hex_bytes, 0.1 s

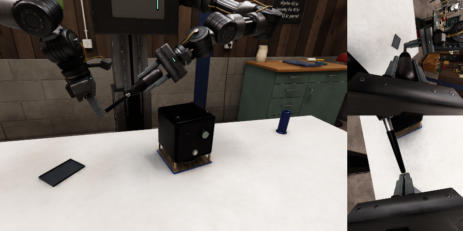R -223 242 570, 29 94 16, 33 5 -94, 3. L -82 153 613, -79 56 -25, -61 -74 28, 35. Base. Camera 447, 1 40 92, 100 -2 0

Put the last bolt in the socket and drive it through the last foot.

800800800800800800FFF81382A8078357E07FBFF7800800800
